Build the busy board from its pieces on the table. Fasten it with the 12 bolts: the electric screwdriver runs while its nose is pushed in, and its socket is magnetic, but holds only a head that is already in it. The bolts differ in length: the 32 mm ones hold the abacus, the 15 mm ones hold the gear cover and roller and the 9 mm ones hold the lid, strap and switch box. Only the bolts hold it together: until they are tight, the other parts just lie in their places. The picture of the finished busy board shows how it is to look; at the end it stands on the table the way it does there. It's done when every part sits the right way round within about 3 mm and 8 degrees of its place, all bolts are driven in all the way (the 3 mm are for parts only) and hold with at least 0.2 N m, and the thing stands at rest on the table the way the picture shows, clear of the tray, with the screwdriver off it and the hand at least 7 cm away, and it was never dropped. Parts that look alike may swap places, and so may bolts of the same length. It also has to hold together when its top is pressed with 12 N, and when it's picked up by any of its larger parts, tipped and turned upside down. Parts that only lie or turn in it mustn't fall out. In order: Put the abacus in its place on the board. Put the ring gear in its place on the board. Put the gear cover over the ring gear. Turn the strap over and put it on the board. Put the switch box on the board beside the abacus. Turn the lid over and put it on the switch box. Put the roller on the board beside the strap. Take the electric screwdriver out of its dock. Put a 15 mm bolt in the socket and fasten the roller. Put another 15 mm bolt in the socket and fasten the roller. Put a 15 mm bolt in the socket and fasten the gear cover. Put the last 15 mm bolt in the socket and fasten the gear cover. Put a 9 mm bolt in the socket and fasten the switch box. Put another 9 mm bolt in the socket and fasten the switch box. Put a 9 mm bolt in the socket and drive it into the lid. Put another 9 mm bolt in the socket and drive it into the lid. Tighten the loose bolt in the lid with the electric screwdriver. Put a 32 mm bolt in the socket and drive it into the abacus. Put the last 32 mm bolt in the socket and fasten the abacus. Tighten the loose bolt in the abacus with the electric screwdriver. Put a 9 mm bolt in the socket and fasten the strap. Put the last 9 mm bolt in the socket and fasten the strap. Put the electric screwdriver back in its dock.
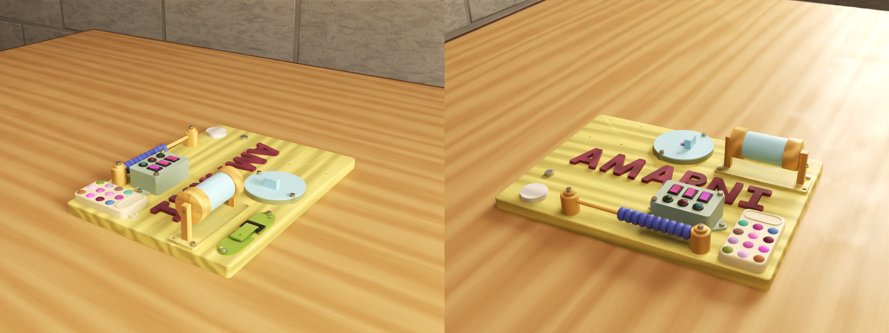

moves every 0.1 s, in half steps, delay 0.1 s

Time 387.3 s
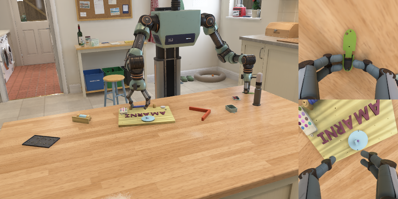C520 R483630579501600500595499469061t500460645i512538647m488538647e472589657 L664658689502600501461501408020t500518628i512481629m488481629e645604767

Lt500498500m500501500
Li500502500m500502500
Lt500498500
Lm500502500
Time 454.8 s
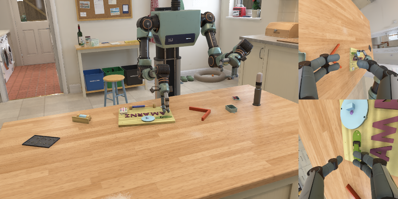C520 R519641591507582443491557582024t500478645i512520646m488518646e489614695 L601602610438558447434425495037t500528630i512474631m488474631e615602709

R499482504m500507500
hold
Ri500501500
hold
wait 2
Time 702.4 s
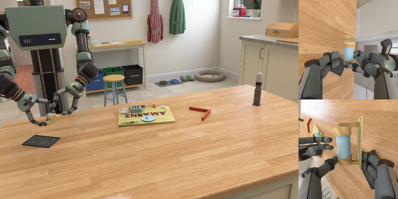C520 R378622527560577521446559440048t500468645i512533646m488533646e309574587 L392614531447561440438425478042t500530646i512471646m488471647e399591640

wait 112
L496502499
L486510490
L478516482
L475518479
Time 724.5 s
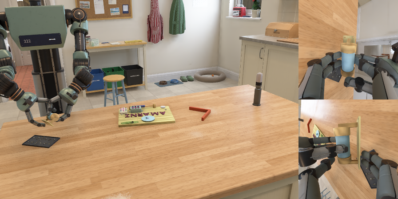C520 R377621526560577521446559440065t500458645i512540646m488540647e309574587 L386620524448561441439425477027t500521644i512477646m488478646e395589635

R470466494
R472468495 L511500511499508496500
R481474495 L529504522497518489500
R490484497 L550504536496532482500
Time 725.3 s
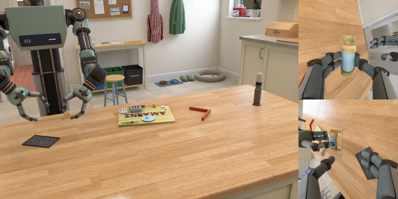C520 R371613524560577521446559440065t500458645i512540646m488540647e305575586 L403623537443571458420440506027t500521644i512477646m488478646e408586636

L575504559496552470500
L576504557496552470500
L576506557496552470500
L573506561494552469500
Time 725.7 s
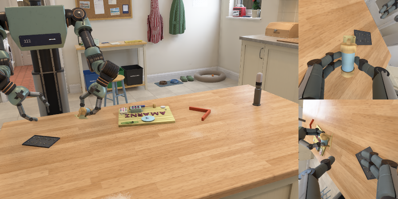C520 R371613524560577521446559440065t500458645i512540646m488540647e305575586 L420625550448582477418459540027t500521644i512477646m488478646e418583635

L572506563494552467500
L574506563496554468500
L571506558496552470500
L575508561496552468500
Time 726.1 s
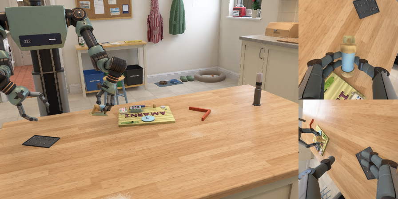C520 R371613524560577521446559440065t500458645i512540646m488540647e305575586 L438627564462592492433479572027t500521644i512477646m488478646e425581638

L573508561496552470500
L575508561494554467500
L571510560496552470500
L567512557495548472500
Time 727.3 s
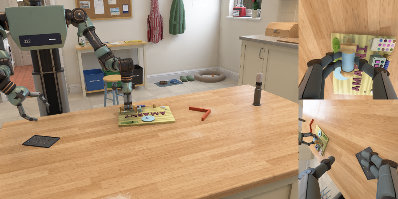C520 R371613524560577521446559440065t500458645i512540646m488540647e305575586 L467636586499600498490501599027t500521645i512477646m488478646e432585657

hold
hold
hold
hold
hold
hold
hold
hold
hold
hold
hold
hold
hold
hold
hold
hold
hold
hold
hold
hold
hold
hold
hold
hold
hold
hold
hold
hold
Li500527489
hold
hold
hold
hold
hold
hold
Lt500471486
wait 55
Lt500471487
hold
hold
hold
hold
hold
hold
hold
hold
hold
hold
hold
hold
hold
hold
hold
hold
hold
hold
hold
hold
hold
hold
hold
hold
hold
hold
hold
hold
hold
hold
hold
hold
hold
hold
hold
hold
hold
hold
hold
hold
hold
hold
hold
hold
hold
hold
hold
hold
hold
hold
hold
Li500527488
hold
hold
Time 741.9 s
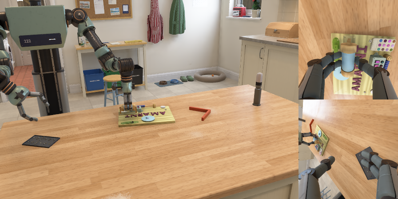C520 R371613524560577521446559440065t500458645i512540646m488540647e305575586 L467636586499600498490501599027t500522645i512477646m488478646e432585657

hold
hold
hold
hold
hold
hold
hold
hold
Li500526489
hold
hold
hold
hold
hold
hold
hold
hold
hold
hold
hold
hold
hold
hold
hold
hold
hold
hold
hold
hold
hold
hold
hold
hold
hold
hold
hold
hold
hold
hold
hold
hold
hold
hold
hold
hold
hold
hold
hold
hold
hold
hold
hold
hold
Lt500470486
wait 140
Lm500525489
hold
hold
hold
hold
hold
hold
hold
hold
hold
hold
hold
hold
hold
hold
hold
hold
hold
hold
hold
hold
hold
hold
hold
hold
hold
hold
hold
hold
hold
hold
hold
hold
Lm500525490
hold
hold
hold
hold
hold
hold
hold
hold
hold
hold
L498506501499502498500
L496522501493504494500
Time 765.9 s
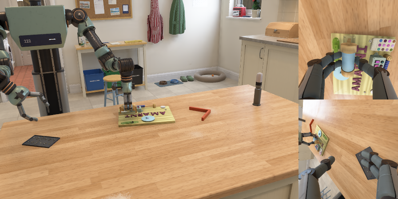C520 R371613524560577521446559440065t500458645i512540646m488540647e305575586 L467636586499600498490501599027t500522645i512478645m488479646e432585657

L494528500491504494500
L496526501
L498516499
hold
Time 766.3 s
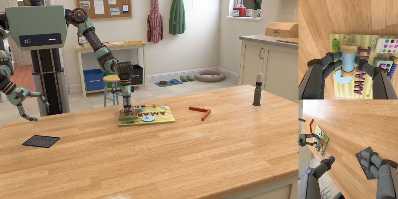C520 R371613524560577521446559440065t500458645i512540646m488540647e305575586 L467642585502600494492506600027t500522645i512478645m488479646e430587659

hold
hold
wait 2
L498498501
hold
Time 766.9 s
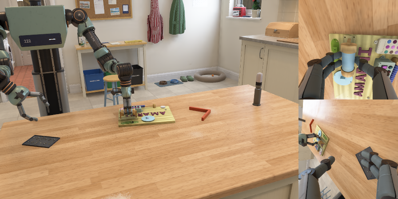C520 R371613524560577521446559440065t500458645i512540646m488540647e305575586 L467643585502600494492506600027t500522645i512478645m488479646e430588659

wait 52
Lt500469484i500524491m500524490
L498498501
L498500501
L498502501
L498502501
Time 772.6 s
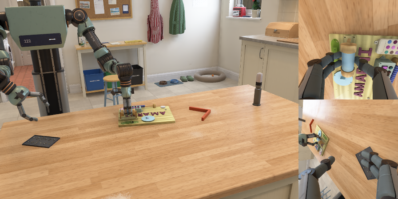C520 R371613524560577521446559440065t500458645i512540646m488540647e305575586 L467643585502600494492506600027t500521644i512477646m488478646e430588659

L499502502
L499502502
L498502501
hold
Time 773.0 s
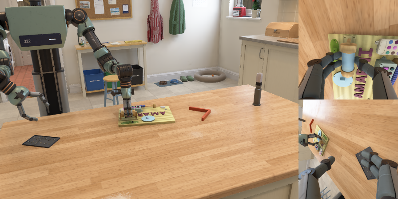C520 R371613524560577521446559440065t500458645i512540646m488540647e305575586 L467645585502600494492506600027t500521644i512477646m488478646e430588659

L498502501
L499502502
L498498501
hold
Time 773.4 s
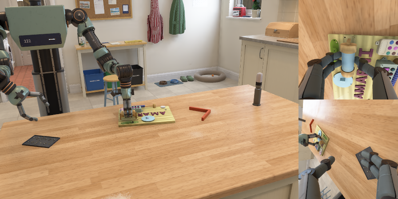C520 R371613524560577521446559440065t500458645i512540646m488540647e305575586 L467645585502600494492506600026t500521644i512477646m488478646e429588659

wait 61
Lt500471485i500524491m500524491
Lt500485495i500512497m500512497
Lt500501500i500500501m500500501
Lt500502500i500499500m500499500
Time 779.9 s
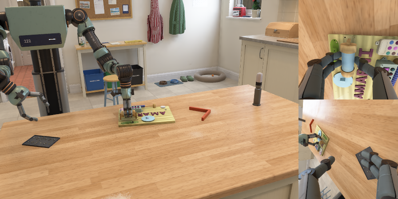C520 R371613524560577521446559440065t500458645i512540646m488540647e305575586 L467645585502600494492506600028t500522644i512477646m488478646e429588659

Lt500502500i500498500m500498500
Li500498499m500498499
Lt500501500
hold
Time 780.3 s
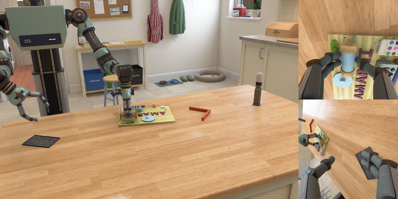C520 R371613524560577521446559440065t500458645i512540646m488540647e305575586 L467645585502600494492506600033t500525645i512474646m488475646e429588659

Li500501500
Li500501500
hold
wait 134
L499494502
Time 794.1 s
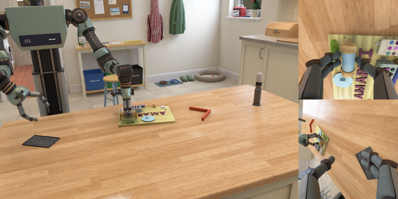C520 R371613524560577521446559440065t500458645i512540646m488540647e305575586 L467645585502600494492506600034t500525645i512475646m488475646e429588659

L498480501
L498464501
L498446499499498502500
L500434500497496505500t500502500i500498500m500499500
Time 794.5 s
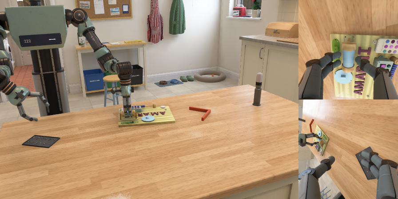C520 R371613524560577521446559440065t500458645i512540646m488540647e305575586 L467640585502600494492506600034t500526645i512475646m488475646e430587659

L508436500487486517500m500498500
L515446500477472533500t500503501i500497501m500497501
L518454503470466542500
L517456505469464546500t500503501
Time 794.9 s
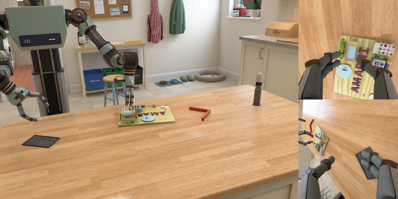C520 R371613524560577521446559440065t500458645i512540646m488540647e305575586 L468628584487598482476515596038t500528645i512472646m488473646e439582664

L517456505469464548500t500502500i500499500m500499500
L516456502467464545500t500502500i500499500m500498500
L514458502467464545500
L514456502469464546500t500501500i500498500
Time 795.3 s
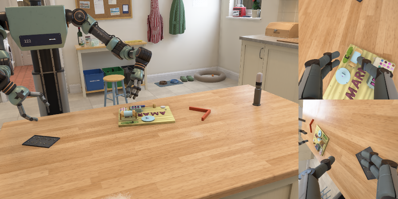C520 R371613524560577521446559440065t500458645i512540646m488540647e305575586 L471618584465582454446523581042t500530646i512471647m488471647e451573677

L516458502470464544500m500499500
L514458502467464545500t500502500i500498500m500499500
L512458501468464543500m500499500
L512458501470464544500m500499500
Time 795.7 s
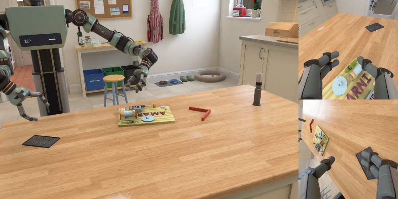C520 R371613524560577521446559440065t500458645i512540646m488540647e305575586 L474609583458555427420516558045t500532646i512469647m488470647e455565690

L510464501473468538500m500499500
L506472502478476529500
L502482501487486517500
hold
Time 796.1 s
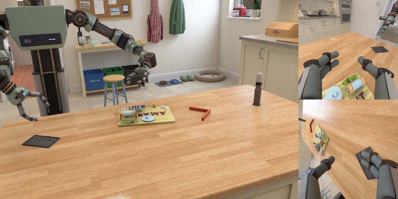C520 R371613524560577521446559440065t500458645i512540646m488540647e305575586 L477602582465531412407502538046t500532646i512469647m488469647e456562698

hold
hold
L497496503
hold
hold
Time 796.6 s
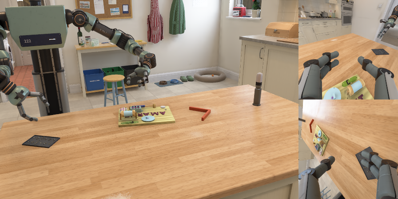C520 R371613524560577521446559440065t500458645i512540646m488540647e305575586 L477601582465530411407501537046t500532646i512469647m488469647e456562698

hold
B500501500
B500505500
B500510500
B500516500
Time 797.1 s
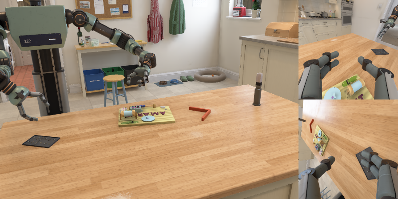C520 R372613524560577521446559440065t500458645i512540646m488540647e306575586 L477601582465530411407501537046t500532646i512469647m488469647e456561698

B500522500
B500528500
B500534500
B500539500
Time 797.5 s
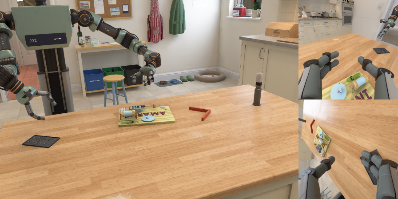C520 R380613528560577521446559440065t500458645i512540646m488540647e315575589 L486601585465530411407501537046t500532646i512469647m488469647e465561701

B500543500
B500547500
B500552500
B500557500
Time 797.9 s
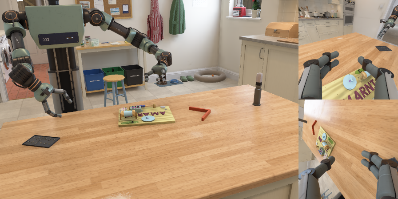C520 R398613534560577521446559440065t500458645i512540646m488540647e332575596 L504601592465530411407501537046t500532646i512469647m488469647e482561708

B500560501
B500564501
B500565500
B500567500
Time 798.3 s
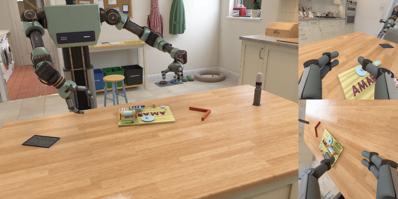C520 R423613542560577521446559440065t500458645i512540646m488540647e357575604 L529601600465530411407501537046t500532646i512469647m488469647e507561716

B500570500
B500571500
B500572500
B500575501
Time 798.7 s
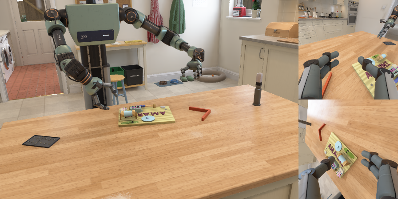C520 R452613552560577521446559440065t500458645i512540646m488540647e385575614 L557601610465530411407501537046t500532646i512469647m488469647e536561726

B500575501
B500573500
B500571500
B499572500
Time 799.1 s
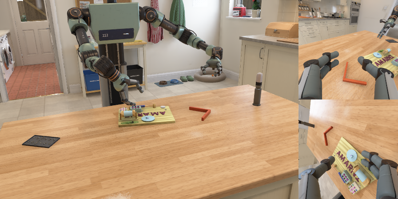C520 R483613563560577521446558439065t500458645i512540646m488540647e416575625 L588602622465529411407501537046t500532646i512469647m488469647e566561737

B499569500
B500566500
B500565500
B500562500
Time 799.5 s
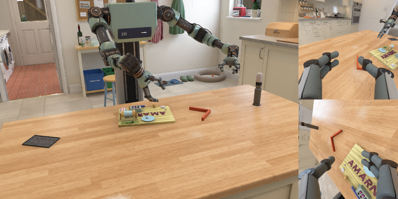C520 R511613574560577521446559439065t500458645i512540646m488540647e445575635 L617601632465529411407501537046t500532646i512469647m488469647e595561748

B500559501
B500555501
B500550500
B500546500
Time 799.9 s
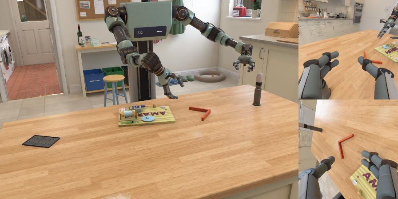C520 R536613582560577521446559439065t500458645i512540646m488540647e469575644 L642602641465529411407501537046t500532646i512469647m488469647e619561757

B500540500
B500537500
B500532500
B500525500
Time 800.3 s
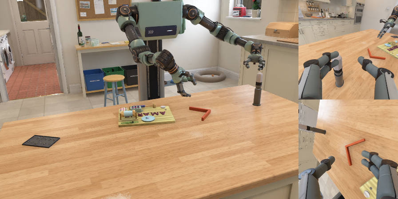C520 R553613588560577521446559439065t500458645i512540646m488540647e487575650 L658601647465530411407501537046t500532646i512469647m488469647e637561763

B500519500
B500513500
B500508500
hold
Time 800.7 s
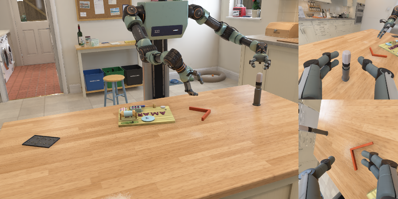C520 R562613592560577521446559439065t500458645i512540646m488540647e495575653 L667601650465529411407501537046t500532646i512469647m488469647e645561766

hold
hold
hold
hold
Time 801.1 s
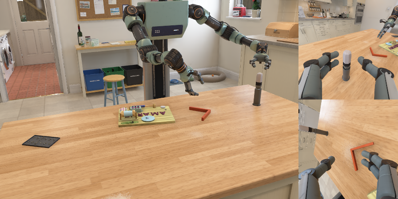C520 R562613592560577521446559439065t500458645i512540646m488540647e496575653 L668601650465530411407501537046t500532646i512469647m488469647e646561766

hold
hold
hold
hold
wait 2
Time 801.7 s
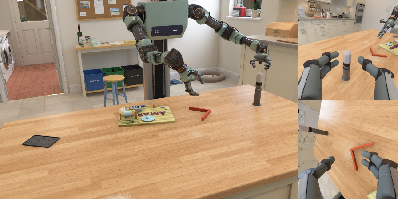C520 R562613592560577521446559439065t500458645i512540646m488540647e496575653 L668601650465530411407501537046t500532646i512469647m488469647e646561766

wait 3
L498508501
L499524504
L499542504
L499556504
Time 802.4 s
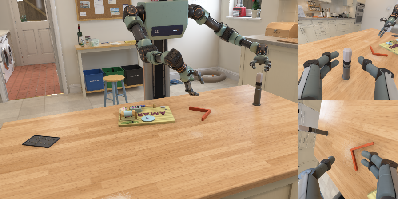C520 R562613592560577521446559439065t500458645i512540646m488540647e496575653 L668605650465530411407501537046t500532646i512469647m488469647e645564765

L499552502
L499540502
L497520503500500500500
L497506503
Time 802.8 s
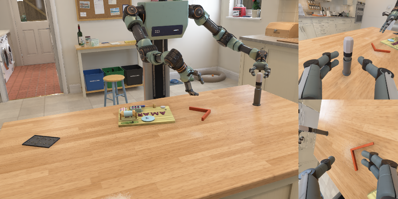C520 R562613592560577521446559439065t500458645i512540646m488540647e496575653 L669616650465529411407501537046t500532646i512469647m488469647e640572760

hold
hold
hold
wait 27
L492500490498502499500
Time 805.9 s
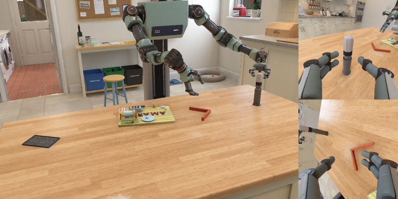C520 R562613592560577521446559439065t500458645i512540646m488540647e496575653 L669616651465529411407501537046t500532646i512469647m488469647e640572759

L488504476
L483510464
L481514456501502498500
L479512455
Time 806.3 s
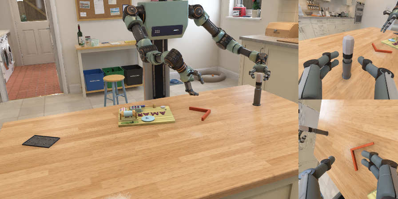C520 R562613592560577521446559439065t500458645i512540646m488540647e496575653 L666619645464529411407501538046t500532646i512469647m488469647e638575755

L480510457
L484508467
L488506476
L492502490
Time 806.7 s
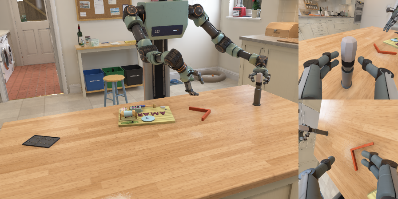C520 R562613592560577521446559439065t500458645i512540646m488540647e496575653 L663621636464529411408502538046t500532646i512469647m488469647e635580745

L495498497498500499500
hold
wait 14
Lt500498500i500502500m500502500
Lt500490500i500510500m500510500
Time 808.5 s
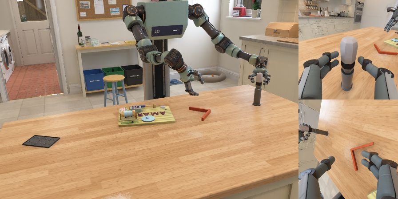C520 R562613592560577521446559439065t500458645i512540646m488540647e496575653 L662622635464528411408502538046t500532646i512469647m488469647e634580744

Lt500488500i500512500m500512500
Lt500497500i500501500m500501500
Lt500496499i500503499m500503499
Lt500493497i500505498m500505498
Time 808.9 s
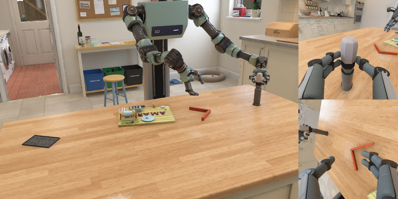C520 R562613592560577521446559439065t500458645i512540646m488540647e496575653 L662622635464528411408502538033t500525646i512475647m488475647e634580744

hold
Lt500492498i500506499m500506499
Lt500493498
Li500506499
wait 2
